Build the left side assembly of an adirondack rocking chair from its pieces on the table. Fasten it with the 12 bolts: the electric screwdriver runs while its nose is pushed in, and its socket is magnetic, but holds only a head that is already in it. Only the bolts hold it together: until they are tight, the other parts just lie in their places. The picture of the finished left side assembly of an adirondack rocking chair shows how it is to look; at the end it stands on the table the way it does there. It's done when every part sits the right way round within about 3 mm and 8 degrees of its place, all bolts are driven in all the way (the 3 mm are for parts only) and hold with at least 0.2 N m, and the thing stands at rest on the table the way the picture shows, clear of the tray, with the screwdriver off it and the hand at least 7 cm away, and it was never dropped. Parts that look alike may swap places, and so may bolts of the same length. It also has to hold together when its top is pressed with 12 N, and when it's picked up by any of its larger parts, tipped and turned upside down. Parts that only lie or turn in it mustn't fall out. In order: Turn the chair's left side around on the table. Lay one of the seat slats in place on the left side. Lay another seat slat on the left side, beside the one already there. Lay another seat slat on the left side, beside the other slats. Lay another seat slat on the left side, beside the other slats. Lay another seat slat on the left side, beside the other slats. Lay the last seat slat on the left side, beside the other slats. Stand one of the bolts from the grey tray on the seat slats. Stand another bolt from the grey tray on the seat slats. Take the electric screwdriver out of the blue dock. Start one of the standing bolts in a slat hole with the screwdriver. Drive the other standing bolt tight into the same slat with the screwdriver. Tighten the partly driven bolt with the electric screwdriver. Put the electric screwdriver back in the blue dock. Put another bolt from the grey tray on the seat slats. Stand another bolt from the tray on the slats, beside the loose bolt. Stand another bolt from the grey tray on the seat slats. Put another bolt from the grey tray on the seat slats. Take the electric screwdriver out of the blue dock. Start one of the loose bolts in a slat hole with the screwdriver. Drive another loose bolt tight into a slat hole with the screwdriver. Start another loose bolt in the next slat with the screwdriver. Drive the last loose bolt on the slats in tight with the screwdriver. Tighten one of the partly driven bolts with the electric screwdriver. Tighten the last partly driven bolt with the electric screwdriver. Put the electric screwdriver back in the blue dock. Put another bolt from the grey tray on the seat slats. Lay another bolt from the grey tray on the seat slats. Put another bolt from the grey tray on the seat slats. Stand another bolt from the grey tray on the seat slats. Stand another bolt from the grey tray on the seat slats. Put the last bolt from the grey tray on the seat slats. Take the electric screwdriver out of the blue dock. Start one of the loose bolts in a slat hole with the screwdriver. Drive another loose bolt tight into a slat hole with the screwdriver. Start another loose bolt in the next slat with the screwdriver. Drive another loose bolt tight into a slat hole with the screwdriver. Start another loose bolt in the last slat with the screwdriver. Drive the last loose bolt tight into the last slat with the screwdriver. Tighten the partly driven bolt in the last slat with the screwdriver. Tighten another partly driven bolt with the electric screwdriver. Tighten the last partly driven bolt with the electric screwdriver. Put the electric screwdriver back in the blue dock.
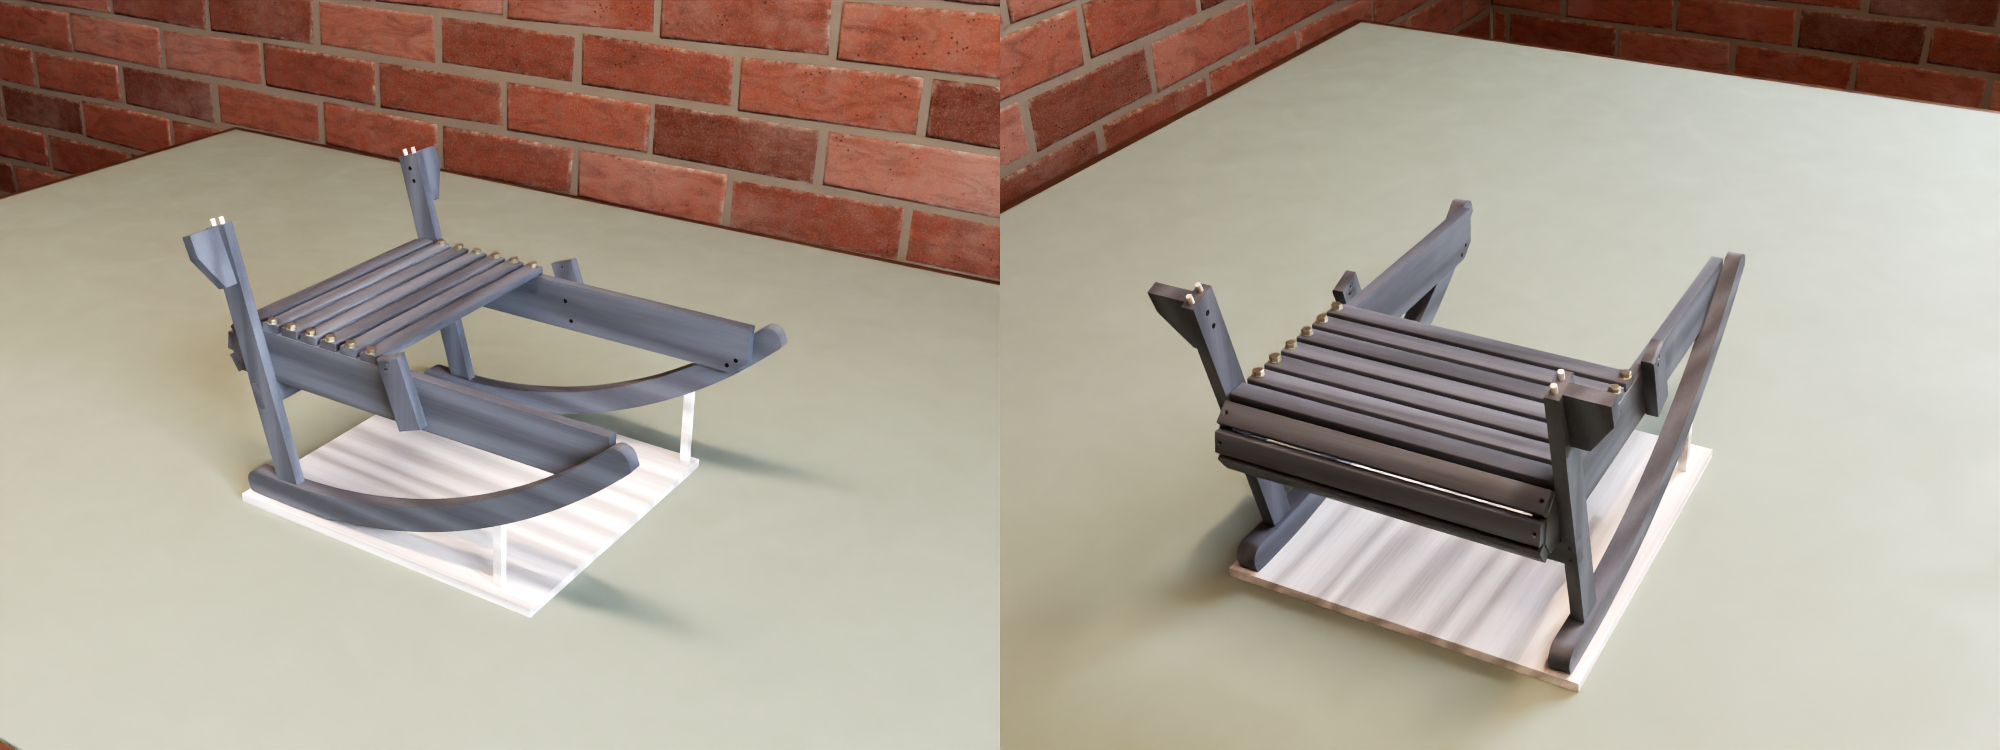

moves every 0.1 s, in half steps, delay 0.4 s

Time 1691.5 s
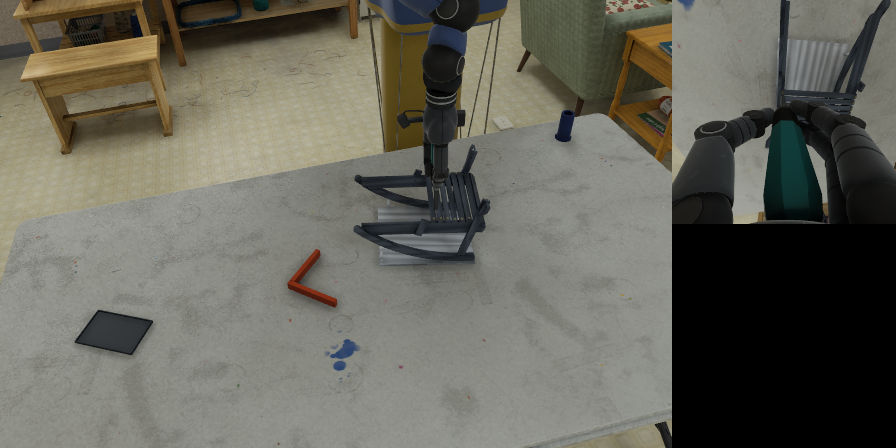C542 R541693505501600502502498600017t500477676i515516677m485519677e476571586

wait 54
R500500503
R500506503
R500514503
R500520503
R500520503
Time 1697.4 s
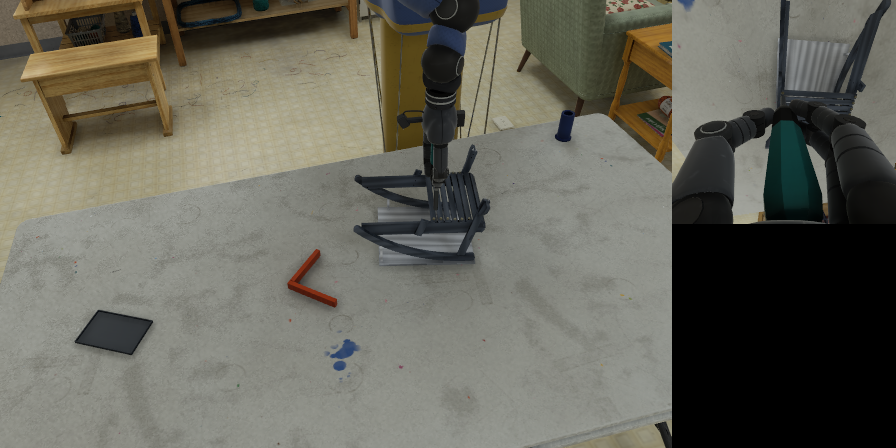C542 R541693505501600502502498600017t500477676i515516677m485519677e476571586

R499516501
R500510503
R502504504e494526492
R502500504
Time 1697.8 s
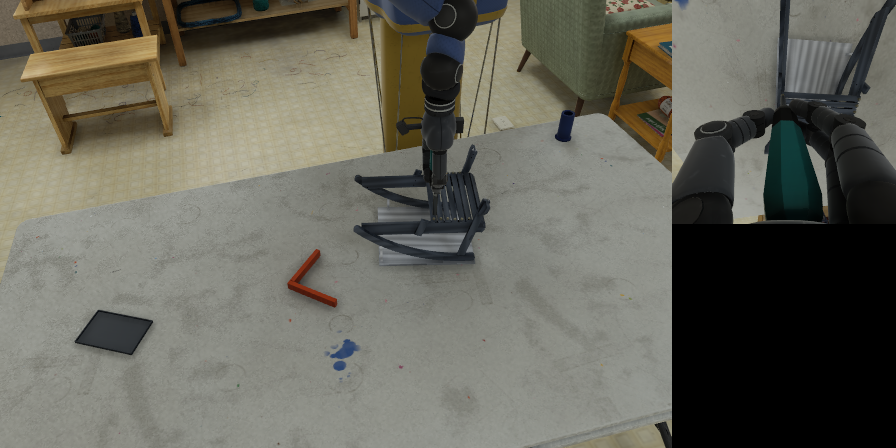C542 R540697505501600502502498600017t500477676i515516677m485519677e476574585

R500502503e497528492
R503504503
R503504503
R503504503
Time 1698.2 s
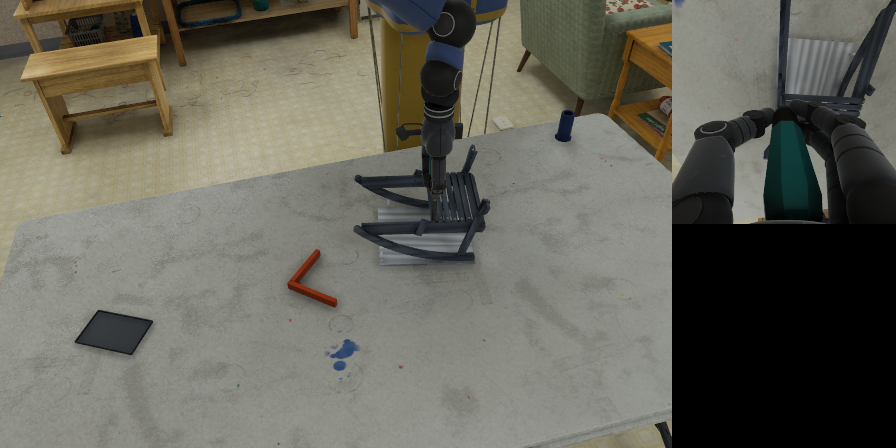C542 R540701505501600502502498600017t500477676i515516677m485519677e475577584

R500504503
R500504503
hold
hold
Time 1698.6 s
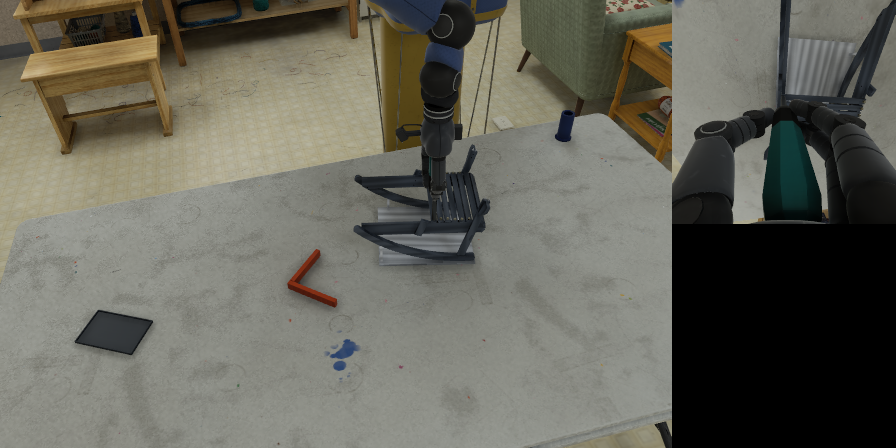C542 R540701504501600502502498600017t500478676i515516677m485519677e474579583

R502502504
hold
hold
hold
